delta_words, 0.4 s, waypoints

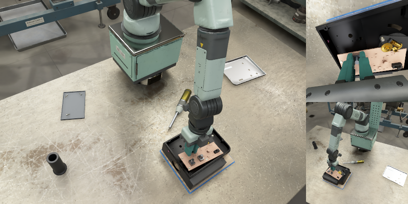R 193 741 353, 0 99 -17, 88 8 47, 15. Camera 829, 6 80 60, 100 -8 0

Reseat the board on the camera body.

R right 0 tipaway 0 close 15
